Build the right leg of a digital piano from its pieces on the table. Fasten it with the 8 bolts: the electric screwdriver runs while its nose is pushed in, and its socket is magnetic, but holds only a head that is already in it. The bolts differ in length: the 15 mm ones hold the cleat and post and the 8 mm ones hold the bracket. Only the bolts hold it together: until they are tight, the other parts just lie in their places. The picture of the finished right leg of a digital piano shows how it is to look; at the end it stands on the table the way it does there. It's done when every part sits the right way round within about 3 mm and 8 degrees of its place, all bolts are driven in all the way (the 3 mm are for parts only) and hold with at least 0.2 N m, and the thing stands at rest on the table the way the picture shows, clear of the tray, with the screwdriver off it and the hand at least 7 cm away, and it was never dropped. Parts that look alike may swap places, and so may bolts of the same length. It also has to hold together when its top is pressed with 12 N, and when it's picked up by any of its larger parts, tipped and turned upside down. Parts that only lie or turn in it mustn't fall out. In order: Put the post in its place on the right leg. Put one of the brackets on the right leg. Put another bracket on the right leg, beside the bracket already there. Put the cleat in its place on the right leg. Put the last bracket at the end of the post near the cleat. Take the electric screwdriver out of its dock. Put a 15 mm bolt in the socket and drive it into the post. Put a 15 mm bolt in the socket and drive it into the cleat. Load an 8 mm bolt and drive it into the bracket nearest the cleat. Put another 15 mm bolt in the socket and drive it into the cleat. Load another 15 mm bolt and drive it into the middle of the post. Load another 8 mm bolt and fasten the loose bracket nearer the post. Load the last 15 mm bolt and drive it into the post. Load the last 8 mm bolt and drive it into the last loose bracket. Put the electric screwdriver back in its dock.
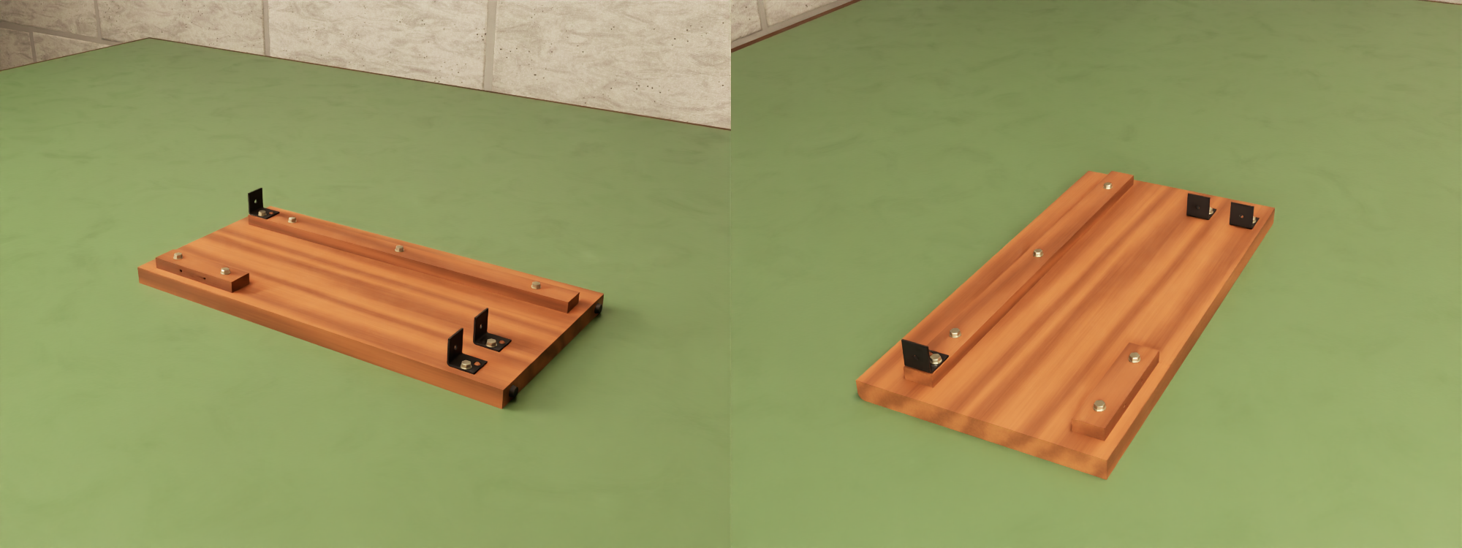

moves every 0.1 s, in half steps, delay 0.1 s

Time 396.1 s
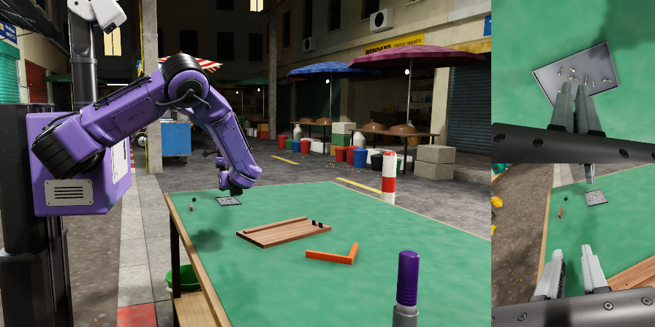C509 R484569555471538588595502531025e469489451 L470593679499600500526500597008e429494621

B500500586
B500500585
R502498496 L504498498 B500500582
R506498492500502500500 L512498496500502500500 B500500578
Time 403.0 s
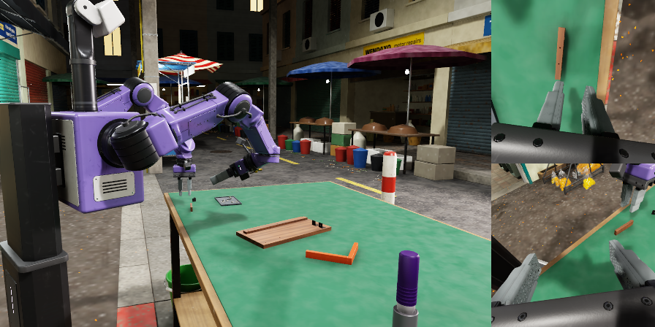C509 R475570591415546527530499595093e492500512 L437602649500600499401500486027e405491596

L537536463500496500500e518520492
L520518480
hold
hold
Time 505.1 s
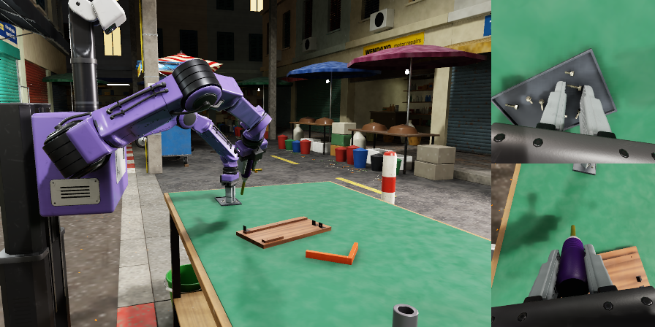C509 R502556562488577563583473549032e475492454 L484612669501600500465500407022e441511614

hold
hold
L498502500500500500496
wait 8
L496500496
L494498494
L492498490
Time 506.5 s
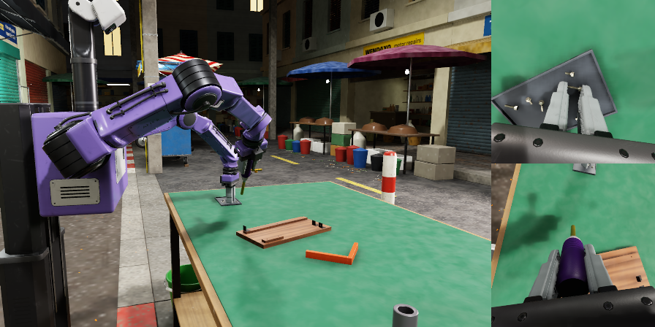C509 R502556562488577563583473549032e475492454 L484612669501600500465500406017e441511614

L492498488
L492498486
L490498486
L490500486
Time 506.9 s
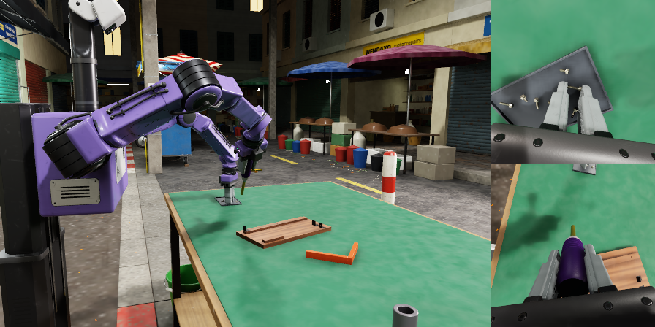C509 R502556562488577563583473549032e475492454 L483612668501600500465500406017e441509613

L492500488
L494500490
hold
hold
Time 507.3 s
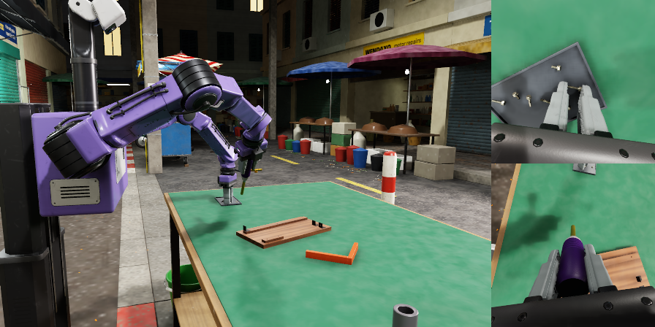C509 R502556562488577563583473549032e475492454 L481612665501600500465500406017e441507612

hold
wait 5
L498500500500500500514
L498500500500500500505
hold
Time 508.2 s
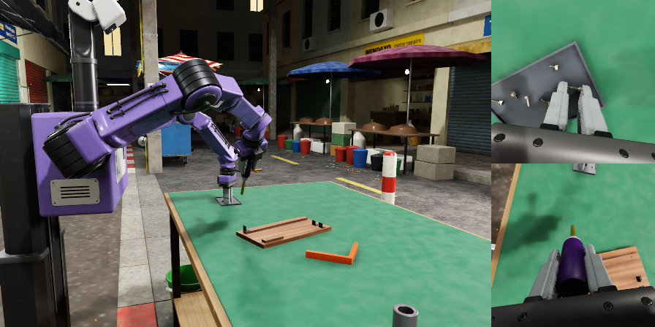C509 R502556562488577563583473549032e475492454 L481612665501600500465500406031e441507612

hold
L500496500
L500492500
L500482500500504500500
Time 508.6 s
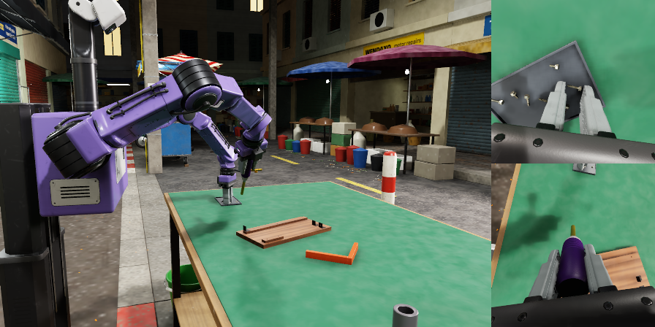C509 R502556562488577563583473549032e475492454 L481612665501600500465500406022e441506612

L500472500500512500500
L500466500500530500500
L502470502500556500500
L504478504500584500500
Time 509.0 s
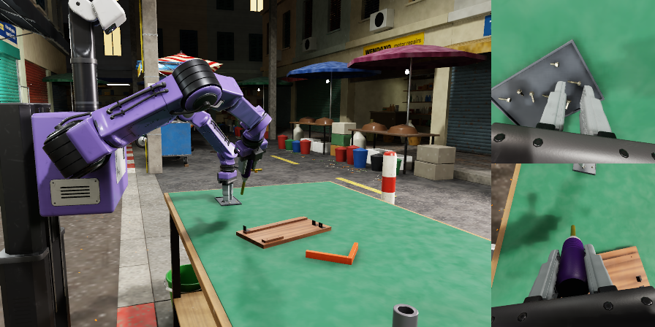C509 R502556562488577563583473549032e475492454 L481607666501600499452500413022e440503612

L506488506500608500500
L508494506500622500487
L510498504500630500500
L508500502500630500500
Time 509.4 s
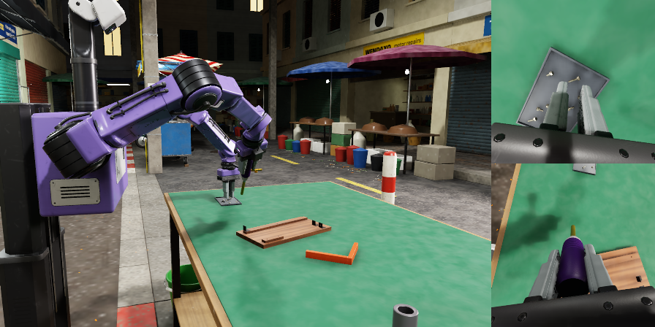C509 R502556562488577563583473549032e475492454 L482606666500600499408500460009e437503616

L508500504500626500500
L506502504500610500500
L506500504500584500500
L504500502500556498500
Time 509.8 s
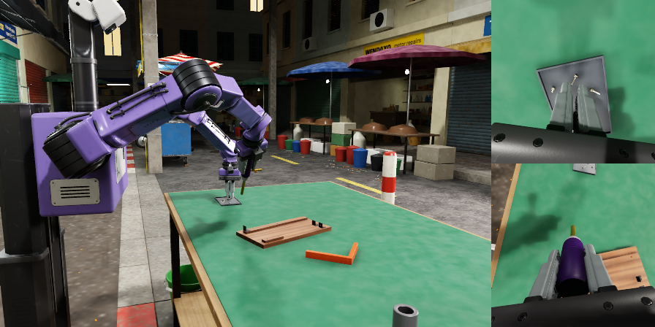C509 R502556562488577563583473549032e475492454 L483606667500600499403500524009e434504619

hold
hold
hold
hold
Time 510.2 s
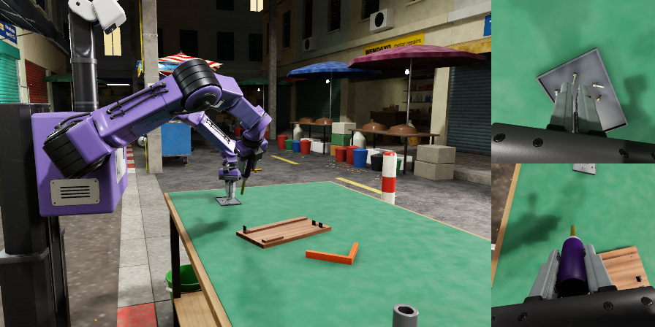C509 R502556562488577563583473549032e475492454 L484606668500600499407501536009e433504620

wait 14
L500500500
L500506500
L500512498
L498524498
L498530498
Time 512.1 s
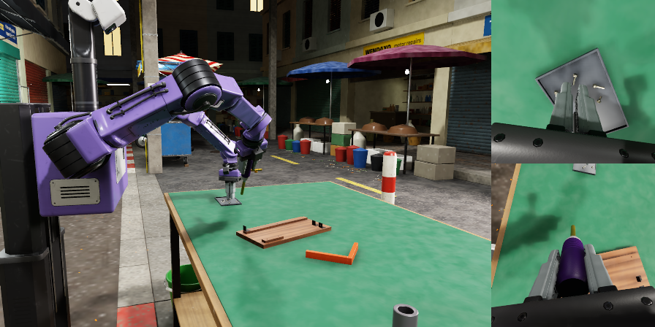C509 R502556562488577563583473549032e475492454 L484608667500600499407501536009e433505620

L500528500
L500522500
L500514500
L500508498500498500500
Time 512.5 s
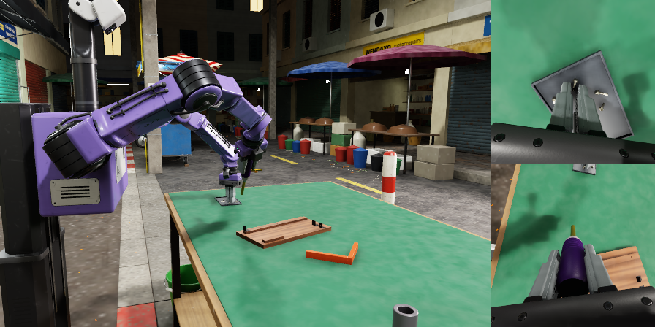C509 R502556562488577563583473549032e475492454 L484612668500600499407501536009e434509620

hold
hold
L500502498500500500500
L500502498500500500503
L500502500500500500503
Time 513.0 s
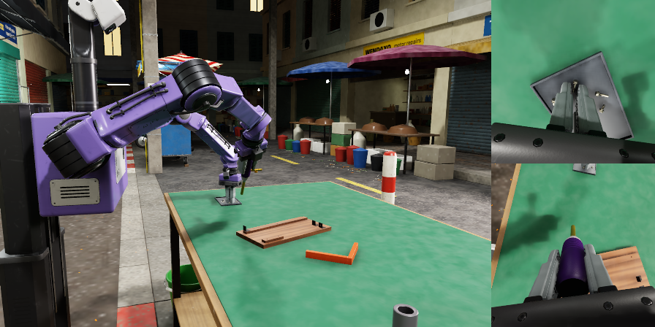C509 R502556562488577563583473549032e475492454 L484612667500600499406500535009e434509620

L498502500500500500495
hold
hold
hold
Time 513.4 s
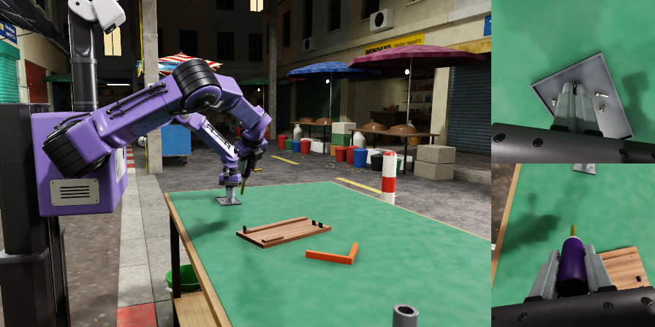C509 R502556562488577563583473549032e475492454 L484612667500600499406500535004e434509620

L500502500500500500495
hold
hold
hold
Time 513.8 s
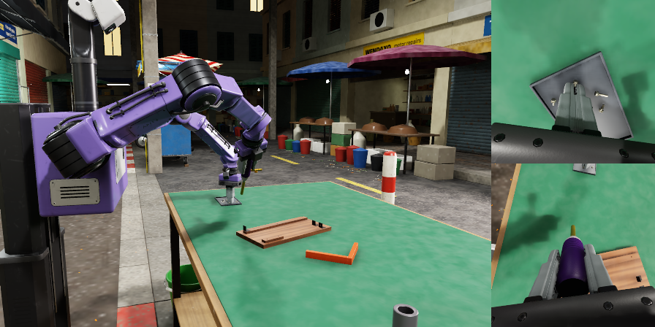C509 R502556562488577563583473549032e475492454 L483612668500600499406500535002e434509620

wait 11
L500500498
L500494498
L498484498
L498466496
L500450488
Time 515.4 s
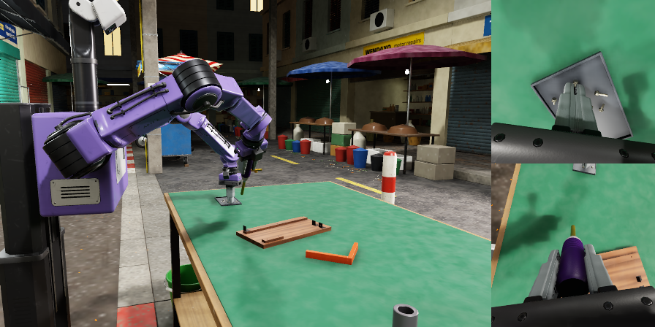C509 R502556562488577563583473549032e475492454 L483611667500600499406501535002e434507620

L504440468
L505440444496498500500
L511448414490492500500
L514458392482486498500
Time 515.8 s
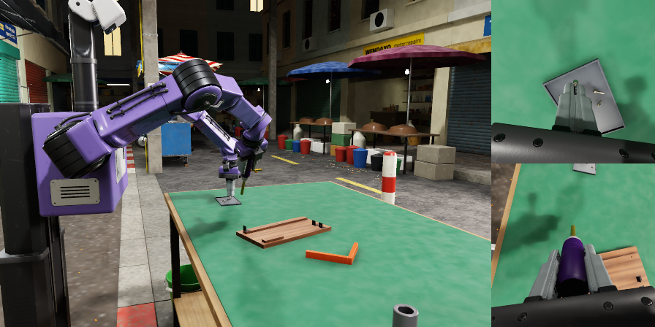C509 R502556562488577563583473549032e475492454 L484602662501600498406501535002e433500618

L522470372472480498500
L526476362462474497500
L526480356456470499500
L522480358452468499500
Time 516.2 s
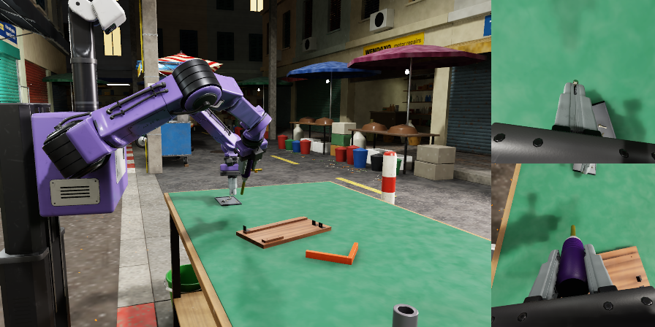C509 R502556562488577563583473549032e475492454 L488597638504598481402508520002e431490613

L520480356452466501500
L518480356450468503500
L518482356450468505500
L520484360450470507500
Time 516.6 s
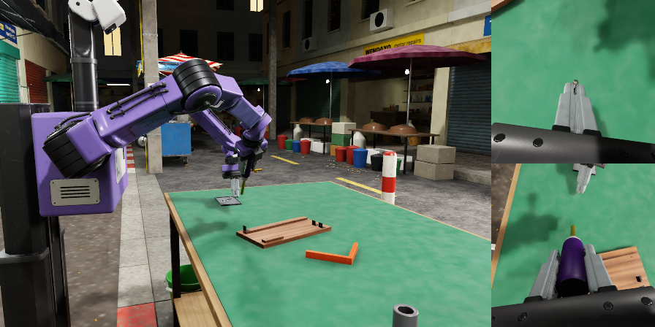C509 R502556562488577563583473549032e475492454 L492594615509590456400510500002e429489614

L520484370452472509500
L520486384456476509500
L517488410466482509500
L511492438476488506500
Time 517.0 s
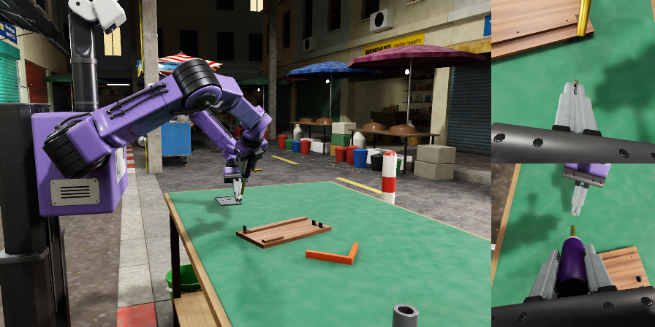C509 R502556562488577563583473549032e475492454 L495591595512577438401503484002e430491615

L507496466486492504500
L504498484
hold
hold
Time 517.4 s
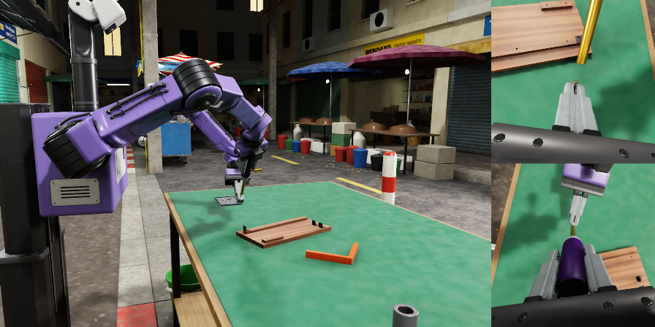C509 R502556562488577563583473549032e475492454 L496591591513573433402500480002e430492616

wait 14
R500500502
R498506506
R496514512
R496522516
R498524518
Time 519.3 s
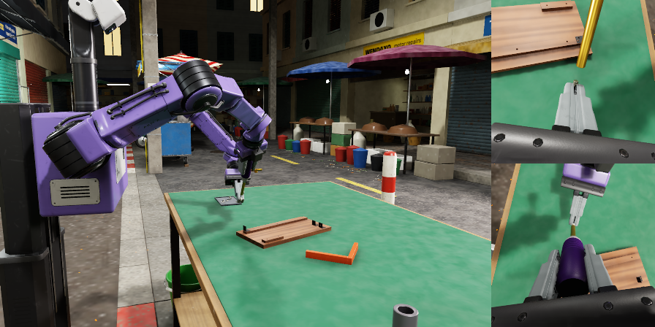C509 R502558563488577563583473549032e475493456 L496591591513573433402500480002e430492616

R498520514
R500512508 L498498500
hold
R500500502502488490500
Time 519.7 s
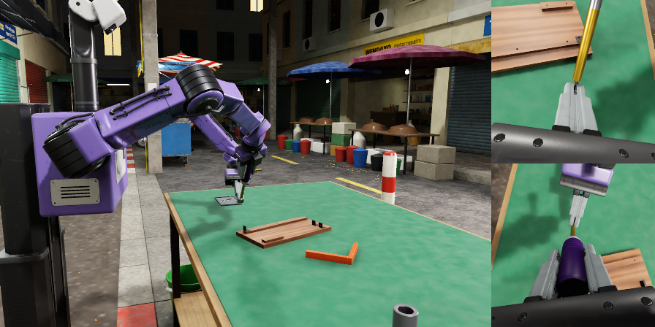C509 R502561566488577563583473549032e475494458 L496591591513573433402500480002e430492616

R502498502508460468500e512524494
R502498502511434446500
R500498502513416432500
R498500500515410426500
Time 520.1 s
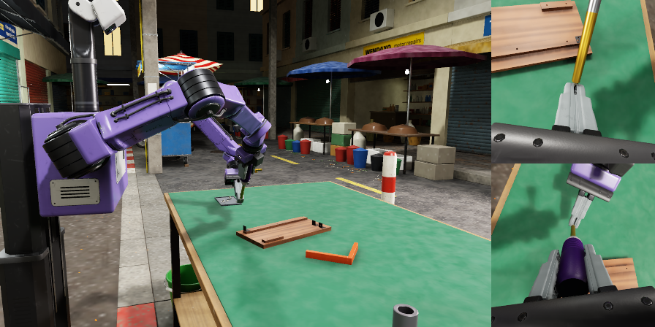C509 R502561566487577563569461562032e477497457 L496591591513573433402500480002e430492616

R498502498515408424500e518542482
R500504496513428442500
R504500498504484488500
R506498500495540534500
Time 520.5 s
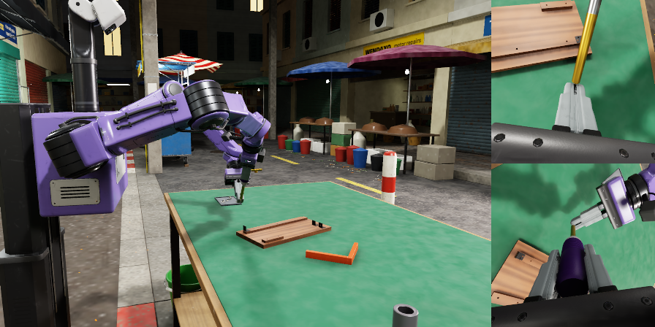C509 R502561566487576563507437577032e480504454 L496591591513573433402500480001e430492616

R500494504487576562500
R494494504485590570500
R494498500485594572500e482458514
R498500496489572556500
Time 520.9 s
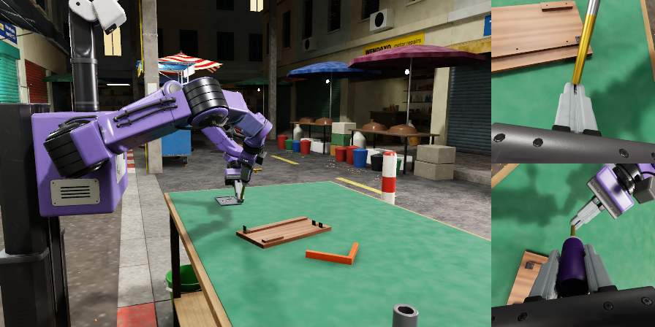C509 R502561567486577563547449572032e478500457 L496591591513573433402500480001e430492616

R500500496498516512500
R502500498507458466500
R502498500513420434500
R500500502515404422500
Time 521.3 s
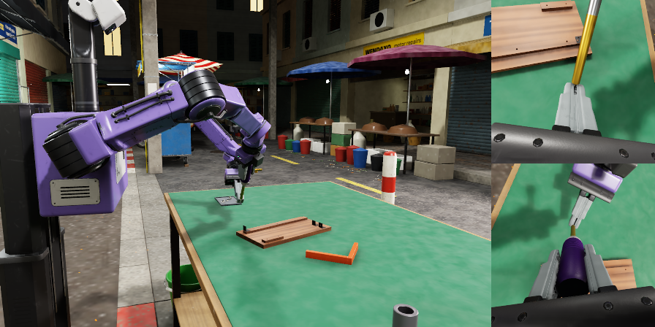C509 R502561566487577563568460562032e477497457 L496591591513573433402500480002e430492616

R500500502515400418500e518546488
R500500500513416432500
R500500500508462468500
R500500498500502502500
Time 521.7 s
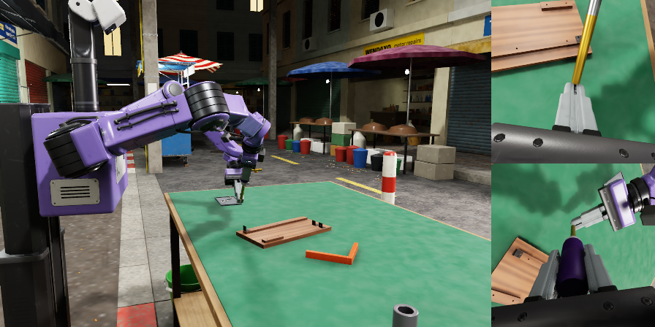C509 R502561567487577563499437577032e480505455 L496591591513574434402500480001e430492616

R500498498
R500498498498512510500
R500498498
hold
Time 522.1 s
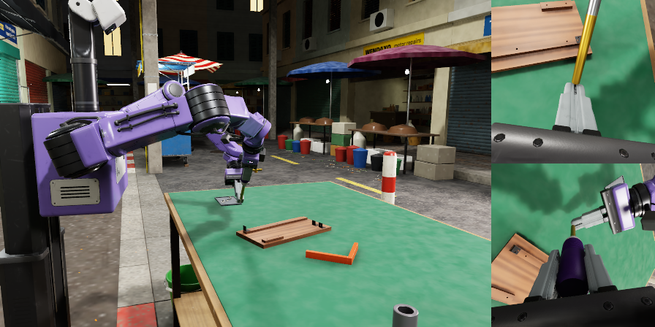C509 R502561567487577563506437578032e480504455 L496591591513573433402500480001e430492616

hold
hold
hold
hold
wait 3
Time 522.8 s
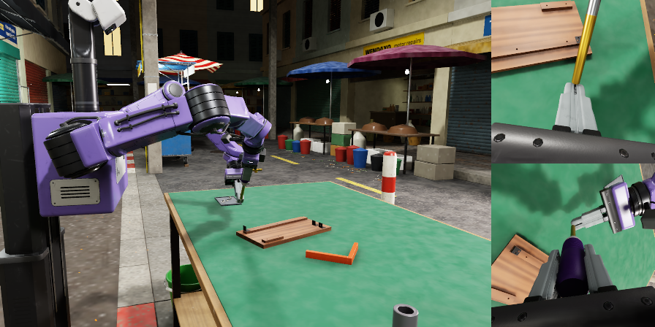C509 R502561567486576563506437578032e480504455 L496591591513573433402500480001e430492616

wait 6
R500496498
hold
hold
hold
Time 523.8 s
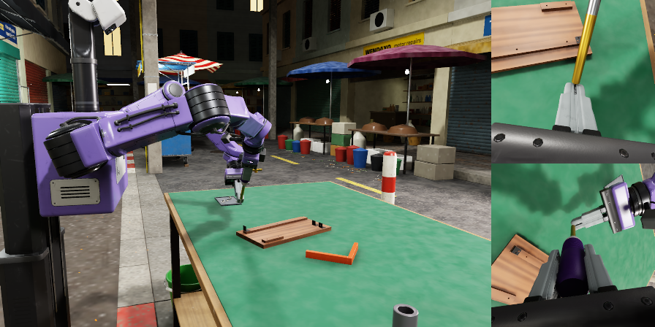C509 R502561566486577563506437578032e480504455 L496591591513573433402500480001e430492616

hold
hold
hold
hold
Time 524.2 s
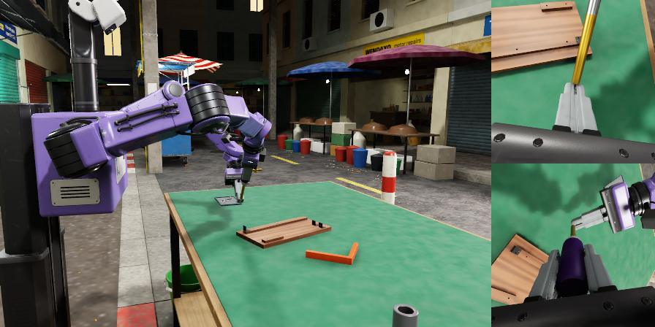C509 R502561566486577563506437578032e480504455 L496590591513573433402500480001e430492616

hold
hold
hold
hold
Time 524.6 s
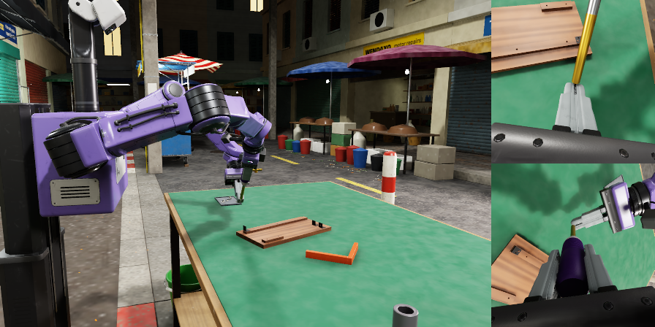C509 R502561566486577563506437578032e480504455 L496591591513573433402500480001e430492616

hold
hold
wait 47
L500500500500500498514
L500500500500500498507
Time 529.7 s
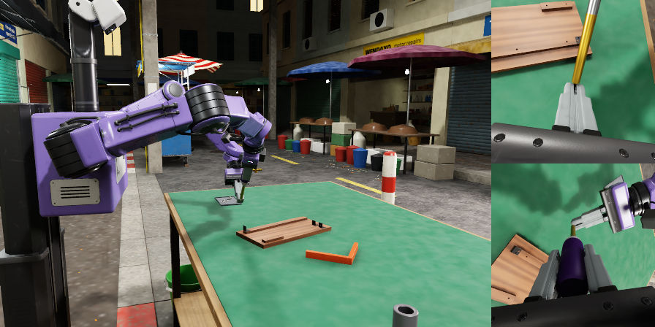C509 R502561566486577563506437578032e480504455 L496591591513573433402500480002e430492616

hold
R500496500 L498498502
R500494498 L496494506
R502490494498500500500 L494490522502498502500
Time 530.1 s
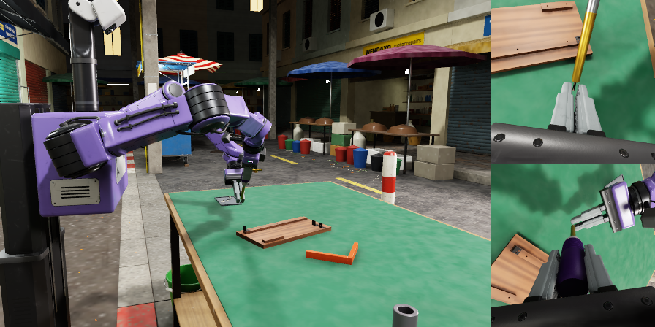C509 R503561566487577563506437578032e480504455 L496590591514573433402501480007e429492616

R504486488496498498500 L491486540504496504500
R508486484488492490500 L483490568508492510500
R510488482476482482500 L475500592514484518500
R514494486460470473500 L468510612522476524500
